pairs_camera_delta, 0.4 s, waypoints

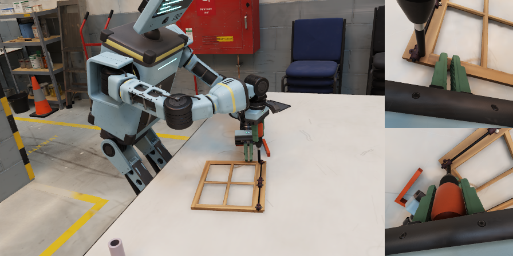R 257 30 1346, 12 90 42, -58 41 -70, 38. L 229 123 1412, -6 86 -50, -98 4 18, 7. Base. Camera 755, -11 -90 -42

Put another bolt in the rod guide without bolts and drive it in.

R: position x=-1 y=-8 z=-6 rotation rx=-0.1 ry=+0.1 rz=+0.2 grip=-38 | L: position x=+1 y=+4 z=+3 rotation rx=+0.8 ry=-0.1 rz=+0.0 grip=+1 | base forward=+0 left=+0 turn_left=+0.0
